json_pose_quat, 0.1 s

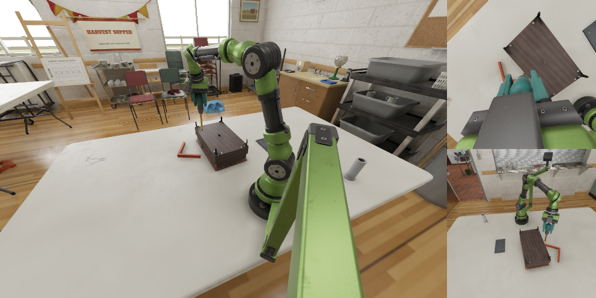R 422 -202 291, 12 -29 -95, -94 -33 -1, 39. Camera 16 421 561, 33 -73 -60, -91 -41 0
{"arm": {"position": [0.422, -0.202, 0.291], "rotation": [0.086, 0.804, -0.574, 0.133], "gripper": 0.039}}

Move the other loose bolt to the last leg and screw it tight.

{"arm": {"position": [0.382, -0.171, 0.288], "rotation": [0.063, 0.858, -0.490, 0.139], "gripper": 0.029}}
